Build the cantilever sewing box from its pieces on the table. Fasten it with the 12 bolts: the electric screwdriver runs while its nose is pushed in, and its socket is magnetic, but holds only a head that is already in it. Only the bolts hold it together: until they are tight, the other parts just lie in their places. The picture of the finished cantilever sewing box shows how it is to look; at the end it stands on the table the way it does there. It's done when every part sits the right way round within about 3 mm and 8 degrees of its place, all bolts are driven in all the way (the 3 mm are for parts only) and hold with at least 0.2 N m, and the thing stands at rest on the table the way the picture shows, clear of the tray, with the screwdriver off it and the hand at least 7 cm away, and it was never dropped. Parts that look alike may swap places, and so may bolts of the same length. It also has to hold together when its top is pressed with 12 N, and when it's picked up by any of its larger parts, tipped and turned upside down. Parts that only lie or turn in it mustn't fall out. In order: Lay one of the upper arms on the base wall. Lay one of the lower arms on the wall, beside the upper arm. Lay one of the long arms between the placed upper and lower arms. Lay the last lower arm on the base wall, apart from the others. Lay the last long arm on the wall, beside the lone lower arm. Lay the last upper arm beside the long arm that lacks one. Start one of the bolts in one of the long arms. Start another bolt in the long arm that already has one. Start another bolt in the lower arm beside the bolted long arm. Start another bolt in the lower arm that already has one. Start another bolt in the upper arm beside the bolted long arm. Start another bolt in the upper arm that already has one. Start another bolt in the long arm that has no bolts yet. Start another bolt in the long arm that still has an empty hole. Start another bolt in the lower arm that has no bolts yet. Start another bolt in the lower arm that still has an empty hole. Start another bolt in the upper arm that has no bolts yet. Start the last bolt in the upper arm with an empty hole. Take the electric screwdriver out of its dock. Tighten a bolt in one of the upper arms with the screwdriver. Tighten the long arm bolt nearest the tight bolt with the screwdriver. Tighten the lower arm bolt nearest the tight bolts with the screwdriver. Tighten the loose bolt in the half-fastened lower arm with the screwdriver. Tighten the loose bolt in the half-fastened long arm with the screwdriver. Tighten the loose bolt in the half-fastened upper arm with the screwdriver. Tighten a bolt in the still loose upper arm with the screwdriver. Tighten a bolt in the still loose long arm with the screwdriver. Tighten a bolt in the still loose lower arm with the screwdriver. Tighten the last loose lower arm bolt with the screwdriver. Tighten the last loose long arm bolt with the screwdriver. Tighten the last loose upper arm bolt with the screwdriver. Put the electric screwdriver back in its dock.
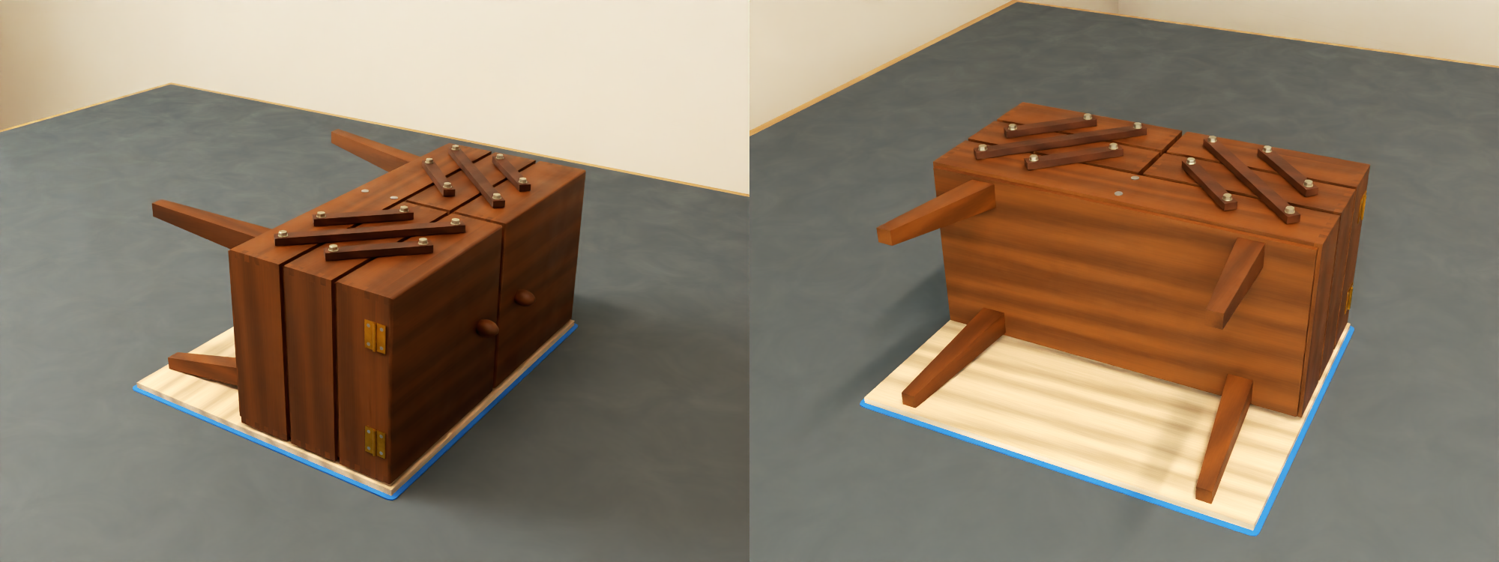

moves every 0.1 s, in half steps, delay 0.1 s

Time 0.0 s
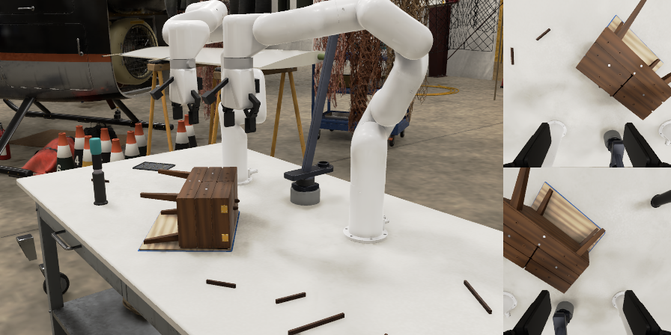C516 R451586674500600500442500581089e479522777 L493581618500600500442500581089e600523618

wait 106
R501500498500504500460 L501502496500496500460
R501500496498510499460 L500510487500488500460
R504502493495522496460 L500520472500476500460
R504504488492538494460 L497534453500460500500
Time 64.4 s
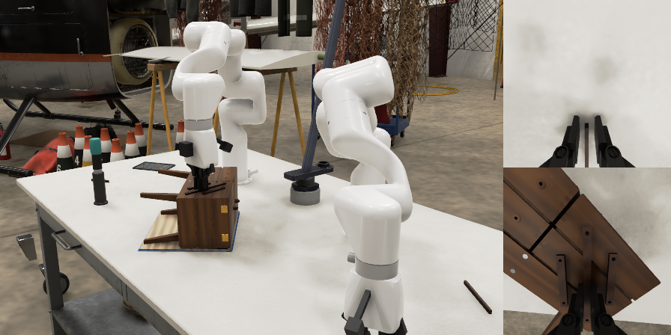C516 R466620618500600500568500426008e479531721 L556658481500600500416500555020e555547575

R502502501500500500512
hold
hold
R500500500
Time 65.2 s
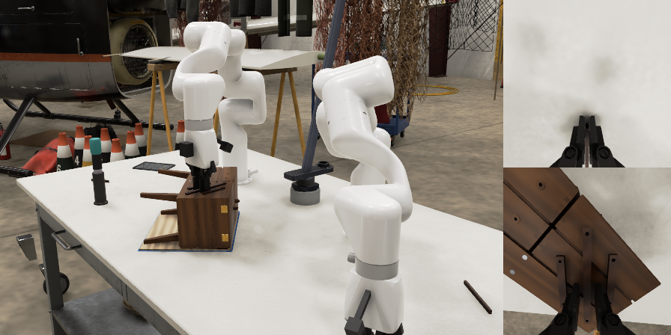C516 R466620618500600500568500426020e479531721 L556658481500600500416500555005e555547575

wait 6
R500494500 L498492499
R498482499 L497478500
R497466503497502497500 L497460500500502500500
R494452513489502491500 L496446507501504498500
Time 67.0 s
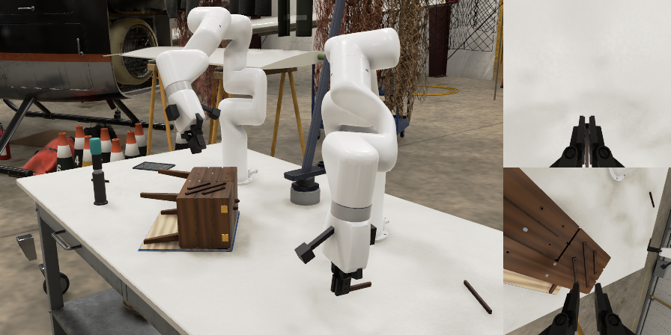C516 R463596638534581453550442436021e484520759 L543637507492599510464487592005e563530594

R495476525483502483500e498502540 L454468591506562518500
R500486516489500488500 L453470593505562519500
R498492509495500493500 L450468593504562521500
L454468594504560521500
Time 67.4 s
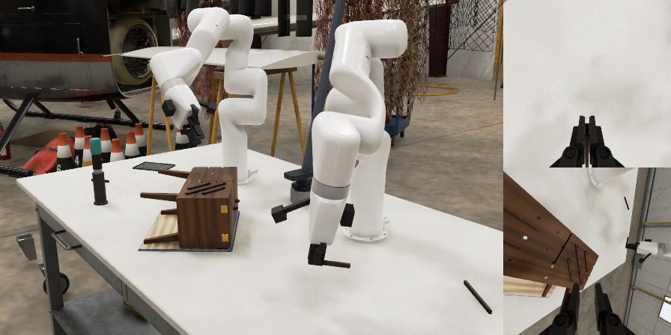C516 R462592643541571443542430442021e484521768 L533630527486597518510483598005e570524606

L456466595502562523500
L457466594501560524500
L454466594501560524500
L453464596499560527500
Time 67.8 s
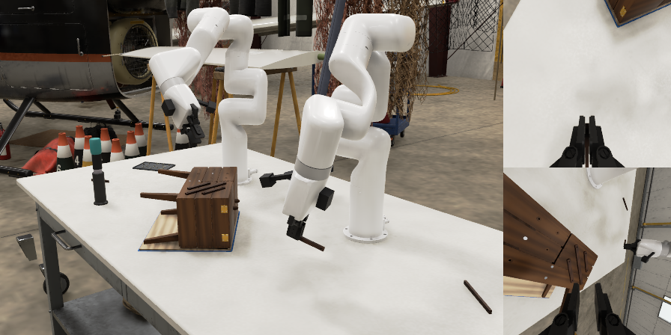C516 R462592643541571443541429442021e484521768 L524623547480594527555488583005e577521617

L454466594499558527500
L453466596499558530500
L451466595498558532500
L454468594496556533500
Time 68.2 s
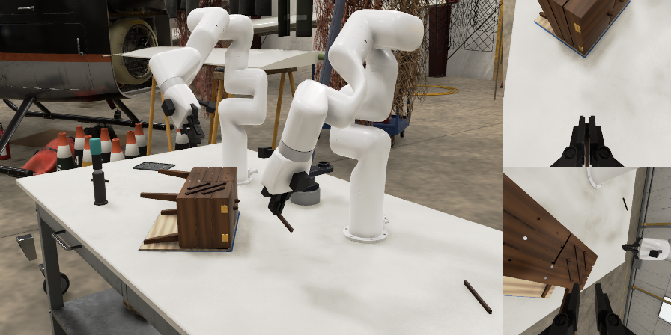C516 R462592643541571443541429442021e484521768 L514616567475590535585504552005e585520626

L453466596495556532500
L454468594493554533500
L453468596494554536500
L453468596492554538500
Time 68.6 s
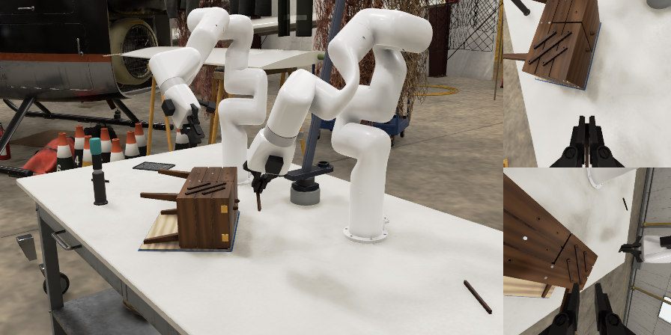C516 R462592643541571443541429442021e484521768 L504609587469585542595528513005e593521632

L454468594492552538500
L452466597490552541500
L453468593490550541500
L453468593489550542500e528508484
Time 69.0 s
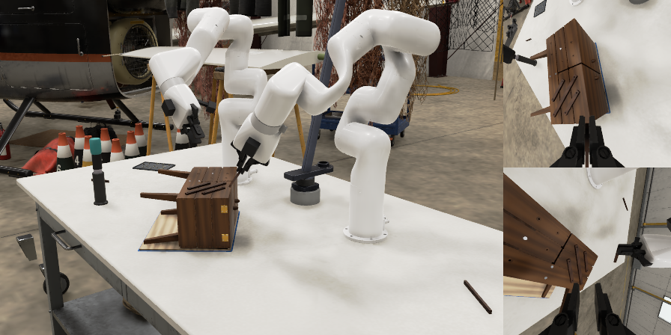C516 R462592643541571443541429442021e484521768 L494602607464579549582552475005e600523634

L458472590490546541500
L458474590490540538500
L456480585492532532500
L455492574494522523500
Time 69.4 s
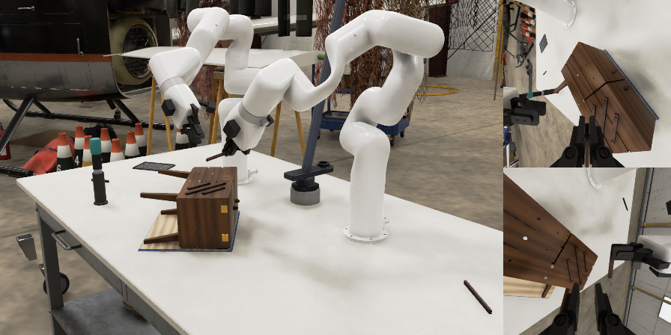C516 R462592643541571443541430442021e484521768 L484596627460573555552568448005e605524630

L458502564496512515500
L465506549498504506500
L473508533
L484506520
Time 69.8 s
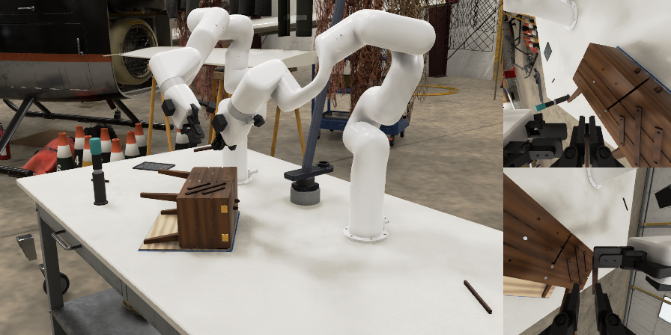C516 R462592643541571443541430442021e484521768 L477597639459571557541571442005e601523628

L492502509
hold
hold
hold
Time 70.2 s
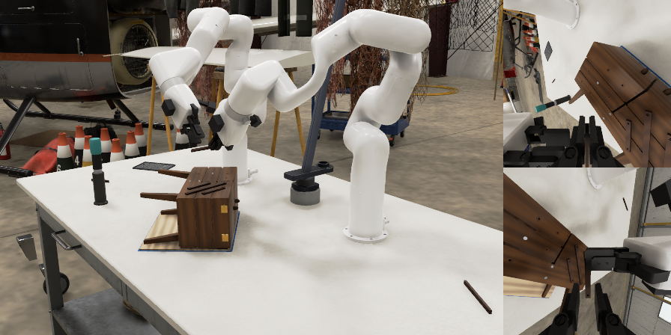C516 R462592643541571443541430442021e484521768 L475597641458571557541571442005e599522628

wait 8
R503504497
R506510492
R512516489
R513516487499500502500
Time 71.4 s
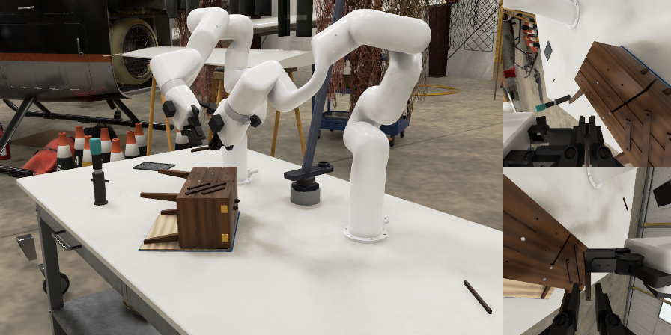C516 R463593642541571443541429442021e484520768 L475597641458571557541571443005e599522628

R512516489
R510514488
R506510489
R506506492
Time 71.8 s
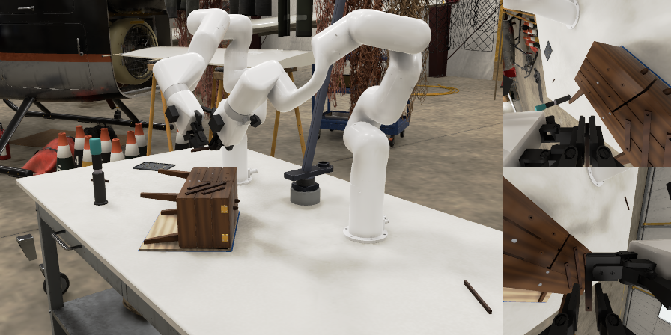C516 R465596640541571443542430443021e484520765 L475597641458571557541571443005e599522628

R502504494
hold
hold
R499498502500500500480
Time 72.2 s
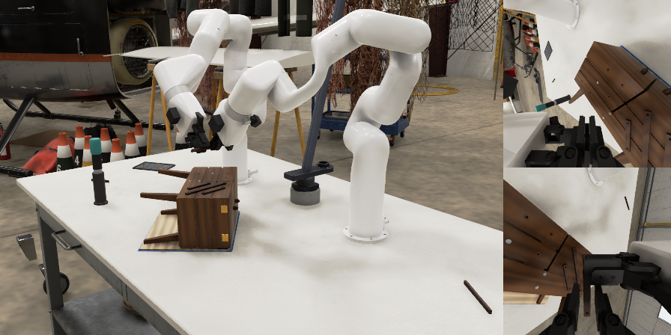C516 R466597639541571443542429443021e483520764 L475597641458571557541571443005e599522628

hold
hold
hold
hold
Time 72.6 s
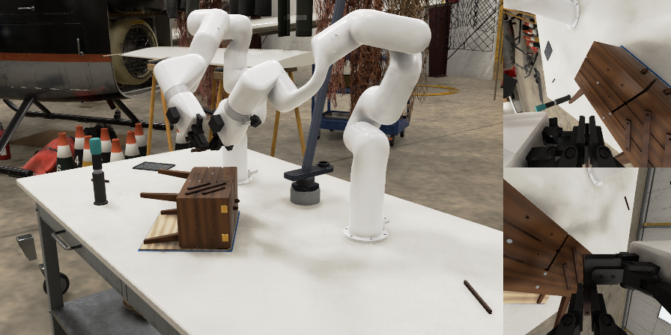C516 R466597639541571443542429443009e483520764 L475597641458571557541571443005e599522628

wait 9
L500500500500500500514
hold
hold
hold
hold
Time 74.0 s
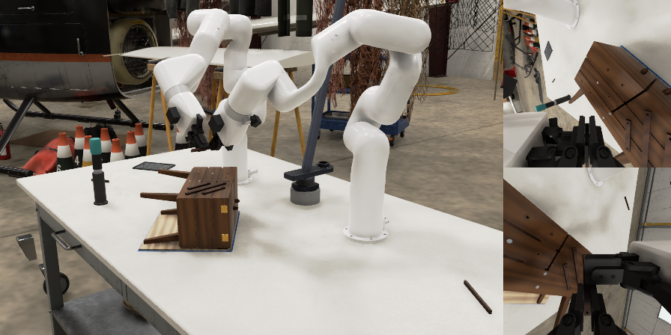C516 R466597639541571443542430443008e483520764 L475597641458571557541571443005e599522628

hold
hold
hold
L501496498
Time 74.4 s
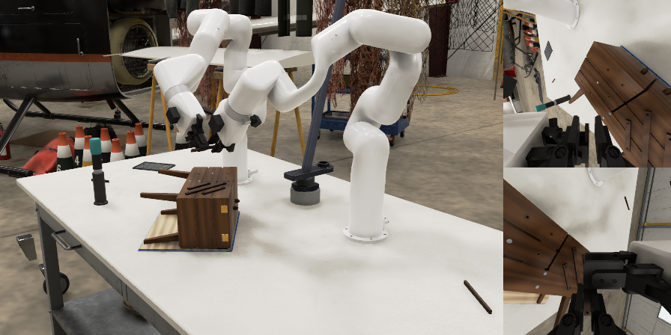C516 R466597639541571443542429443008e483520764 L475597641458571557541571443020e599522628

L506486489
L516476477501498498500
L532468461502494494500
R502502501501500498500 L546472453506486487500
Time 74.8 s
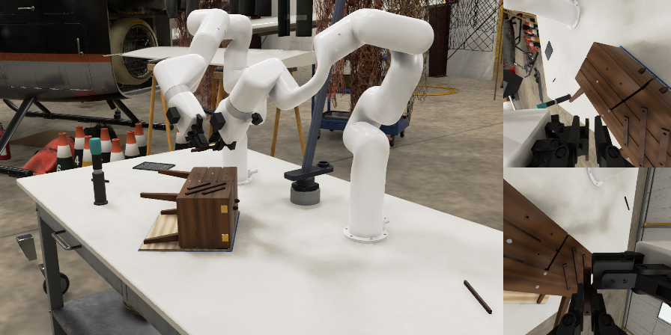C516 R466597639541571443542429443008e483520764 L477594639458571557542571443020e601523628

R503502505507506498500 L561488447510472475500
R505504509515514497500 L574510444515460463500
R509506518525524495500 L578522445514454457500
R510512526533532491500 L577526447514454457500
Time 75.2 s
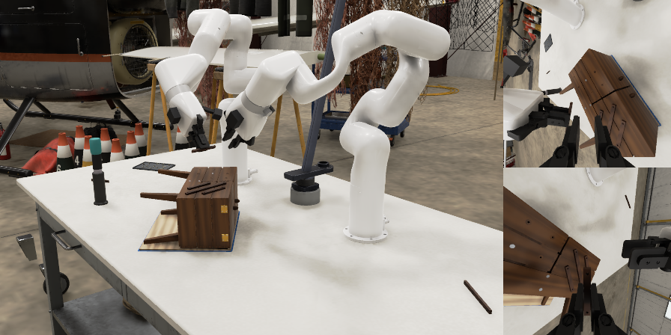C516 R466597640540573444538432437008e484520765 L489592628459574554563566458020e611527633

R512514530539538490500 L577524444513452459500
R513514531543544491500 L579526441513450459500
R516516534543546494500 L578522442512450460500
R516514534541548497500 L581522445513448462500
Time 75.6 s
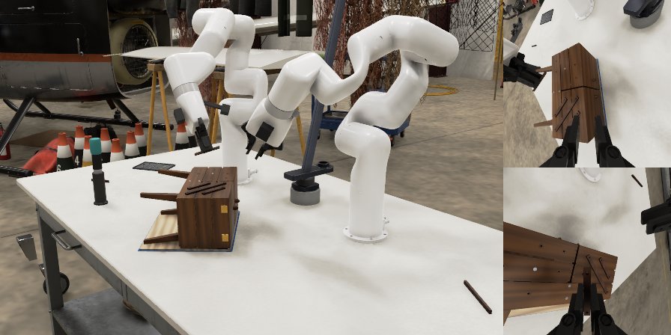C516 R468600646531584456514450414008e487520767 L505597617463580548588546490020e617532643

R515516533538550498500 L580522446512450463500
R518516532537552499500 L583526446510448462500
R518514532534552502500 L580524449509448464500
R518514532535552505500 L577522449509448466500
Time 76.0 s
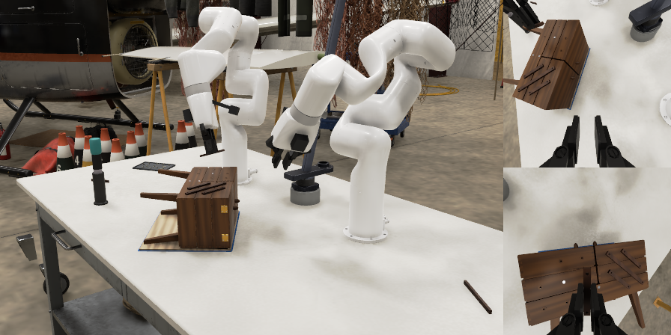C516 R472603653520594472479476405008e491521769 L522602605468585542593521529020e616535654

R516516534533554507500 L577522447509446466500
R513516531529552508500 L576522448508446465500
R514516530525550510500 L575524445507442467500
R510518526521542512500 L575526445505444468500
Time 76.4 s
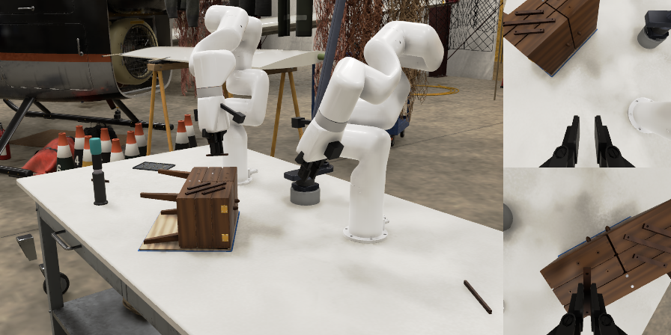C516 R475607660508599489444495417008e494521768 L538606594473589537577497564020e609536662

R508526519516530508500 L578526445506442471500
R504528511509518505500 L580524444504442473500
R503522505 L578522442503440471500
R502514501 L575522445503442471500
